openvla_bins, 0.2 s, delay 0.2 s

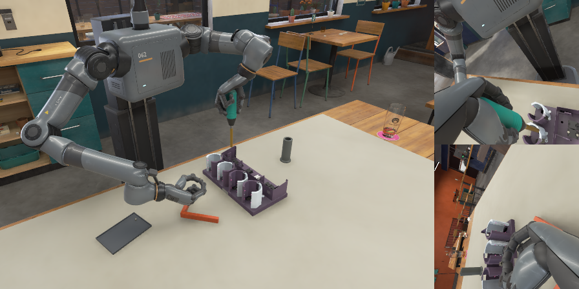R -54 125 1016, 64 -46 62, 68 71 -18, 0, tips 18 39 107, 24 50 109, 6 44 68, -13 42 60. L 52 -121 1044, 11 89 44, 99 -6 -13, 28, tips 17 -26 123, 26 -70 124, 6 -70 124, -14 -43 56. Base. Camera 731, -1 -86 -51

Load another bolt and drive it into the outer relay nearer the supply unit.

136 123 137 128 128 128 0 128 128 128 128 128 128 128 128 128 128 128 128 110 142 106 128 121 125 33 128 128 128 128 128 128 128 128 128 128 128 128 128 128 128
